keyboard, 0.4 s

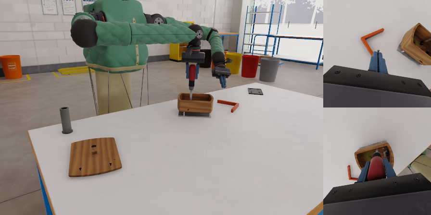R 158 261 1183, 0 100 0, -99 0 16, 35. L 388 369 1412, 7 72 -70, -96 -14 -24, 2. Camera 477, 0 34 94, 100 -1 0

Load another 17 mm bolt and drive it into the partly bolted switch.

R> x35 L> a73 r14 s58 k9 e9 l4 x1
